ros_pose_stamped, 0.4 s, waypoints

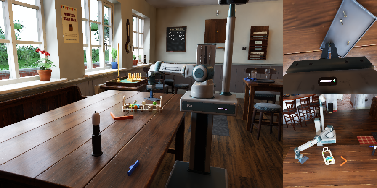R -417 -503 16, 0 0 -100, 100 -2 0, 6. Base. Camera 1532 97 444, -92 -33 -19, -34 94 0
pose: {position: {x: -0.4173, y: -0.5035, z: 0.0164}, orientation: {x: 0.713, y: 0.701, z: 0.000, w: 0.001}}
gripper: {position: 0.0062}
base: {forward: 0.0000, left: 0.0000, turn_left: 0.000}

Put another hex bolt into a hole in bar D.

pose: {position: {x: -0.4168, y: -0.5037, z: 0.0284}, orientation: {x: 0.660, y: 0.751, z: 0.001, w: 0.001}}
gripper: {position: 0.0036}
